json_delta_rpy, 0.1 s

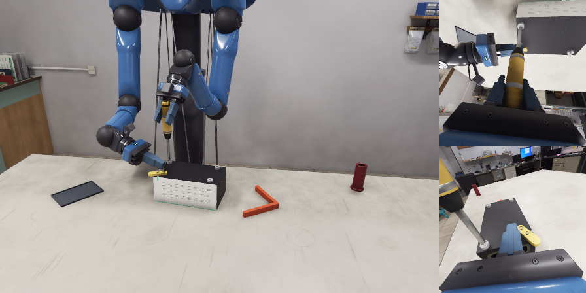R 549 38 121, 26 92 -31, 96 -27 0, 0. L 507 44 266, 59 -21 -78, 34 94 0, 34. Base. Camera 1505 341 609, -91 -10 -39, -11 99 1

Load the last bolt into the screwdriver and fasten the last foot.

{"right": {"grip": 0.02}, "left": {"position": {"x": 0.1, "y": 1.3, "z": 0.4}, "grip": 0.26}}
